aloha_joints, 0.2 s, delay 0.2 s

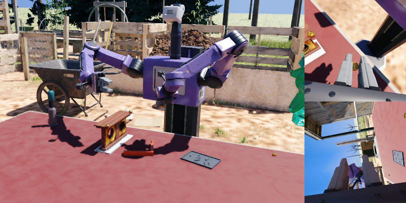R joints 140 62 31 116 61 -36 149, 535 -121 281, 42 91 0, 0 0 -100, 30. L joints 145 28 33 110 25 -80 92, 369 65 186, -48 -51 -71, -73 68 0, 17. Torso joints 629. Base. Camera 1642 650 593, -86 -43 -27, -45 89 2
[2.529, 0.484, 0.571, 1.915, 0.442, -1.403, 1.597, 0.18, 2.451, 1.076, 0.547, 2.027, 1.057, -0.631, 2.600, 0.31, 0.629, 0.000, 0.000, 0.000]

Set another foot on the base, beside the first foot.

[2.522, 0.306, 0.661, 1.913, 0.527, -0.977, 1.685, 0.13, 2.449, 1.079, 0.549, 2.029, 1.059, -0.628, 2.594, 0.31, 0.629, 0.000, 0.000, 0.000]
